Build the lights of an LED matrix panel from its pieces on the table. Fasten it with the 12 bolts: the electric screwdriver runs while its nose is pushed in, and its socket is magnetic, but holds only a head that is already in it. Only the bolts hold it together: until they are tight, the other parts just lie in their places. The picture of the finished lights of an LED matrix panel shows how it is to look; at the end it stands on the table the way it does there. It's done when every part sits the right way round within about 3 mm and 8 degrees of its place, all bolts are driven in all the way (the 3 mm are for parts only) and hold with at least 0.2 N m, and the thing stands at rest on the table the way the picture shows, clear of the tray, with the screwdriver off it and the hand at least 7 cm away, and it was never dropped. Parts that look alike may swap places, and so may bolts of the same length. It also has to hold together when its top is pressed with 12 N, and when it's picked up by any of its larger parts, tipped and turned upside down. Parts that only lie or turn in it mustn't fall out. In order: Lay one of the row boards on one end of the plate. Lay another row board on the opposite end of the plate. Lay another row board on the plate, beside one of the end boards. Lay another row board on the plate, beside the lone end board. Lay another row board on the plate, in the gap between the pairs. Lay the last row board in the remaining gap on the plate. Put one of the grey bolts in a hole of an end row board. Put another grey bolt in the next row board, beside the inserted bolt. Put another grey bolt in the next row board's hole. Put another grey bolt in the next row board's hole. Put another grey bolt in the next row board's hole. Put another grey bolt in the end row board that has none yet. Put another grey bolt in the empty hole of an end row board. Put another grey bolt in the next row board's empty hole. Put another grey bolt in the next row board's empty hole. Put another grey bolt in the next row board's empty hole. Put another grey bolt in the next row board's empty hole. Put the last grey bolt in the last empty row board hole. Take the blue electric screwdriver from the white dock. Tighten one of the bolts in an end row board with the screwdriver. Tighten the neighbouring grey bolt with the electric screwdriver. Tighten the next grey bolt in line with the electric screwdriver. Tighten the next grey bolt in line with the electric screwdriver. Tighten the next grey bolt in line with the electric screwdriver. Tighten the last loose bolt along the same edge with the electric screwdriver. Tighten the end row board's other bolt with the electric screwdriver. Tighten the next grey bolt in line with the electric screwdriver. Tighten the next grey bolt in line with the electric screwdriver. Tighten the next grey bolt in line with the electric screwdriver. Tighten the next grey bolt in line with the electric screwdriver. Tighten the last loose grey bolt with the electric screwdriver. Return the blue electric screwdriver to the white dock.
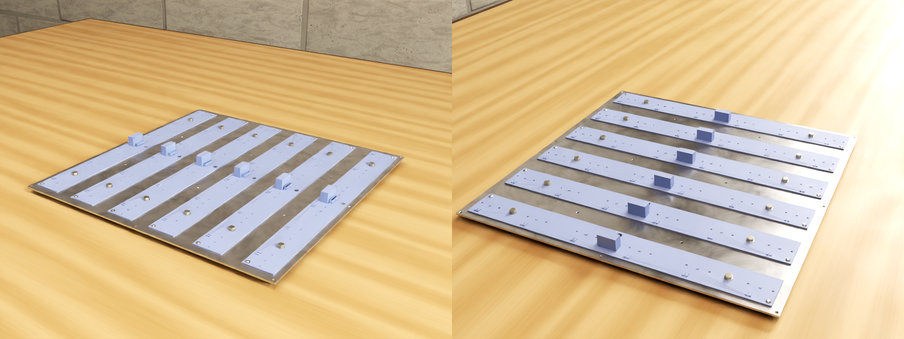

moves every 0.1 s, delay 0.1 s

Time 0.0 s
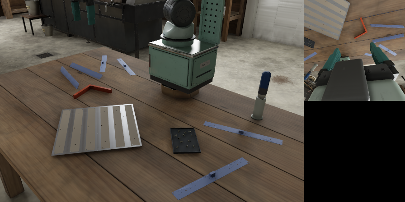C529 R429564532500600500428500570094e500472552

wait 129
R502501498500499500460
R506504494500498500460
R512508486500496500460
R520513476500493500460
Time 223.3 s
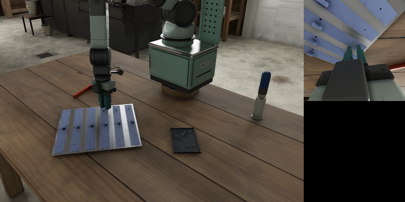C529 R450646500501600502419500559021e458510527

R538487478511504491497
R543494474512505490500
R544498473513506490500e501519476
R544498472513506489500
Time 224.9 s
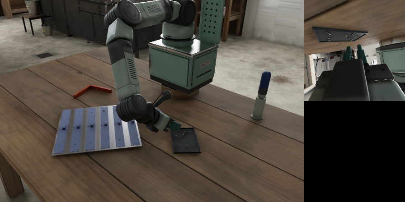C529 R523642454567557548442500581020e475558486

R504515498501501499500
R501509500
R499504500
hold
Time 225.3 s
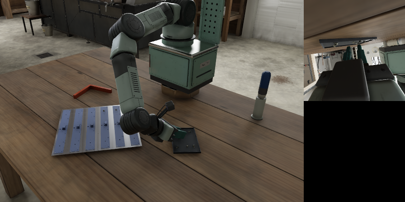C529 R525647453569554549442500582020e476562485

hold
R500500500
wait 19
R500500500500500500490
R500500500500498500500
R499500500500496500500
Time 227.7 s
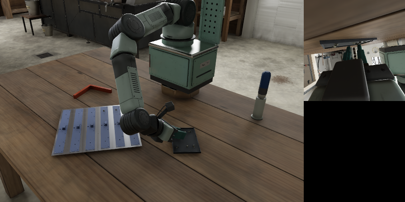C529 R525648453568555549442500582020e476562485

R500501500500495500500
R500501500500496500500
R500503500
R500505500500499500500
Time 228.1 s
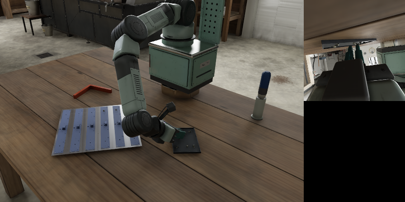C529 R525648453565554553437500578010e478563484

R500505500
R500505501
hold
R500501500
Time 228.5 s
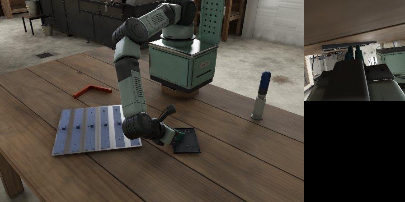C529 R525650453565554553437500578010e479565483

hold
hold
hold
R500501500500500500490
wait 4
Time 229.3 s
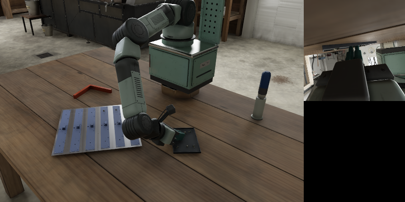C529 R525650453565554553437500578006e479566483

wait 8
R500497500
R500491501
R495482503498500501500
R487475506497500503500
R475476512495500506500
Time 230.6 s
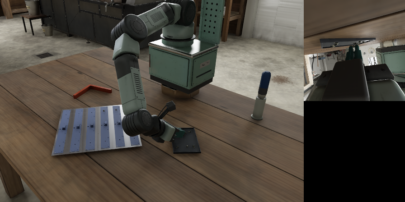C529 R524646453565555552437500578006e477561484

R462484519493500509500e475458523
R456493522491500511500
R455498523491500512500
R452500524491500512500
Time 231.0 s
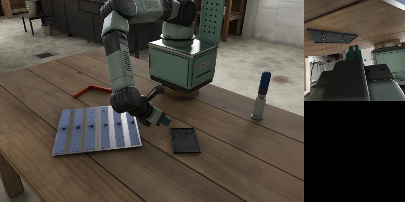C529 R510639461557568546437501578006e468544493

R452501523491500511500e483471529
R451502524490500512500
R453503524491500512500
R452502524491500512500
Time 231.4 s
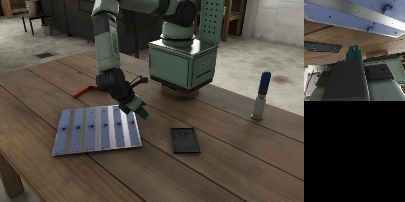C529 R489639471544583535437500578006e461530505

R452501524490499512500e491477529
R453501524490499512500
R454501523491500512500
R454502523491500512500
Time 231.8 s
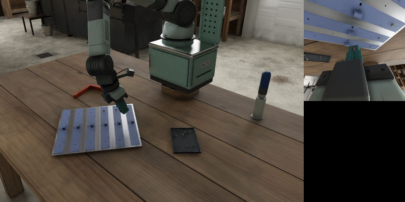C529 R468640482528594522437501577006e457520517

R454502523490500512500
R455503522490500511500
R454505522491500511500
R462510518493500509500e493501515
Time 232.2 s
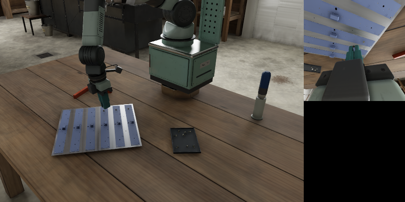C529 R446642493509599506437501577006e455513529

R472515513495500507500
R485516506497500504500
R495513501
R499508501
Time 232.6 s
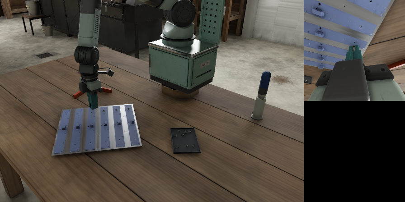C529 R436647498500600500437500577006e452516531

R500503500
hold
hold
hold
hold
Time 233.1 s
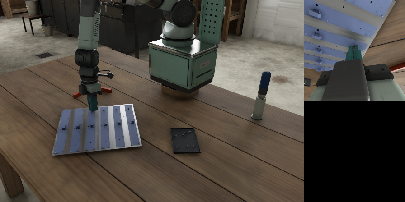C529 R435649498500600500437500577006e452517530

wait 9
R500501500
R500503500
R500504501
R500503501
R500502500
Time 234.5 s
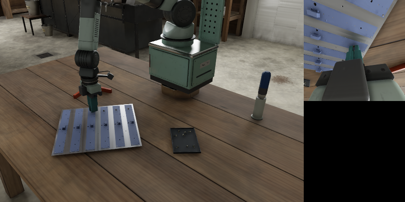C529 R435650498500600500437500577006e452518530

R500502500
R500502500
hold
hold
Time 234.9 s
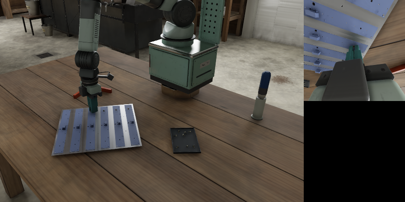C529 R435651498500600500437500577006e452518530

hold
hold
R500500500500500500514
R500500500500500500512
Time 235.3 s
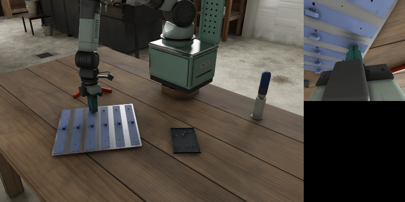C529 R435651498500600500437500577006e452518529

hold
hold
hold
hold
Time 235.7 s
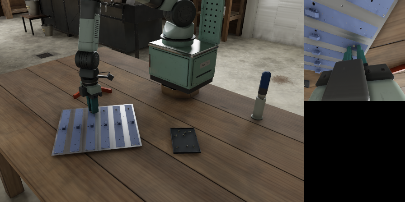C529 R435651498500600500437500577018e452518529

hold
hold
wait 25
R500495499
R500489499500500500505
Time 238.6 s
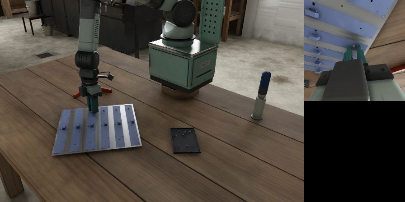C529 R435651498500600500437500577018e452518529

R505484498501497499500
R513481496503491497500
R520483495504486496497
R523489494505484495500
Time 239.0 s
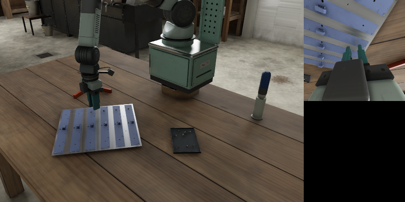C529 R438644497502600502432500573023e454514531

R526496494506483495500
R526498494507483495500e502504490
R527499492507483496500
R526499492507483496500
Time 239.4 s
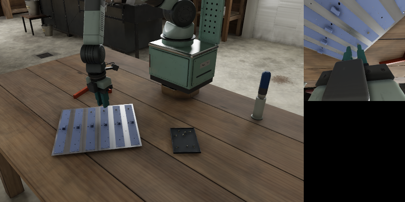C529 R449641494508599512416500554020e455513528

R527499492507483497500
R526499491507483497500
R526499490507483498500
R525499491508483498500
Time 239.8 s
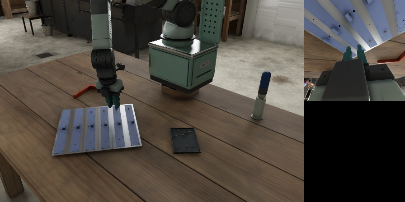C529 R461641491508597524405500530020e459515520

R525500491508483499500
R524500491507483499500
R525499490508482500500e515508476
R524499490508483500500
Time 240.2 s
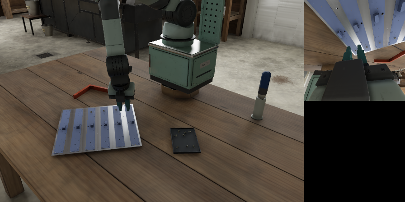C529 R472641486502593536400500505020e465517509

R524499491507484501500
R525499491507483501500
R526499492508483502500
R527499491508483502500
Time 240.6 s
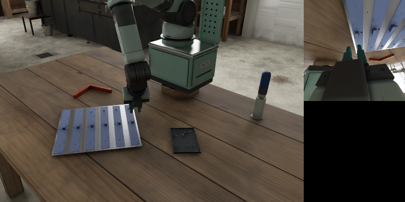C529 R484640482488588547403500475020e476521495

R527499490507482503500
R526499489507483503500
R526500489507483504500
R526500489506483504500
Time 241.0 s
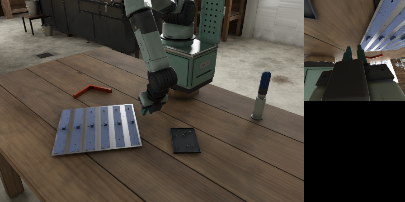C529 R494640478474582551411500454020e485524487

R526500489506483505500
R527500489506483505500e532513483
R527500489505483505500
R527500489505482505500
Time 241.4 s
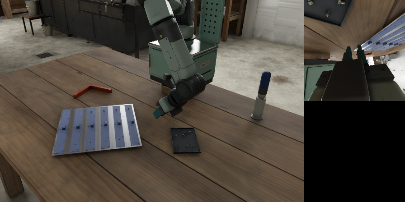C529 R505640473455575549426500433020e500529479

R526499490505482506500
R526500491504483507500
R527499490504483507500
R527499489504483507500
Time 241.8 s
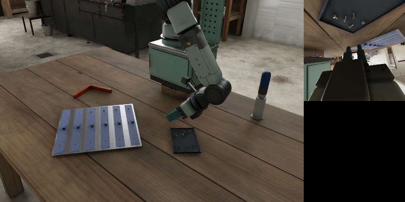C529 R519639468435566538449500414020e520535472

R527501490503483507500
R526504491502484507500
R521510493502487505500e528518498
R514517495501490504500
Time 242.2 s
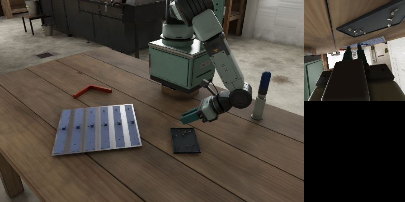C529 R530640464421557523472500404020e536541471

R506518498500495502500
R502514500
R501508500
hold
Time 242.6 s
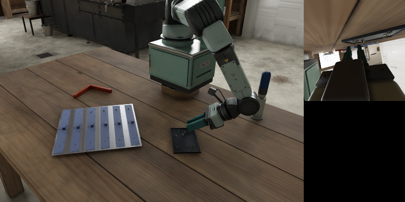C529 R533647463418554518478500402020e540547470

hold
hold
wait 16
R499501500500500500492
R499501500500502500500
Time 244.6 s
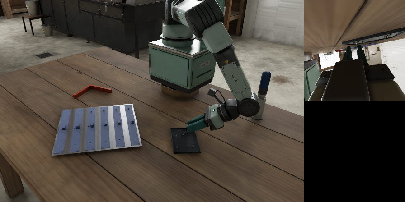C529 R533647463418555518478500402020e540547470

R499502500
R500503500500501500500
R500503500
R500504500
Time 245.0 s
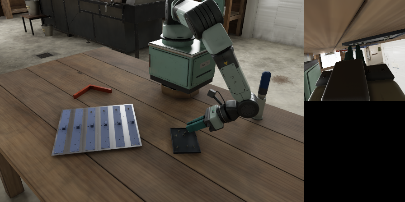C529 R532648463419555520476500403012e539548470

R500504499
R500504499
hold
R500501500
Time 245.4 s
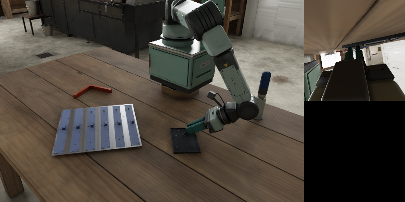C529 R532650463419555520476500403012e540549470

hold
hold
hold
R500500500500500500488
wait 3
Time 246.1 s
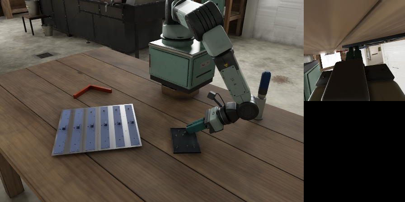C529 R532650463419555520476500403006e540549470

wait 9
R500497500
R500492500
R496484501500500499500
R487477504500500497500e480473502
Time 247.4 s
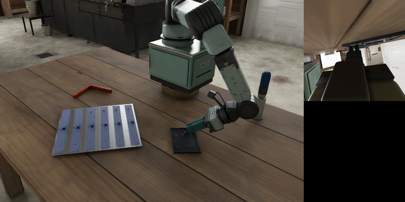C529 R532648463419555520476500403006e539546470

R476476507499501494500
R463484510498501491500
R454492513497500489500
R452498515497500488500
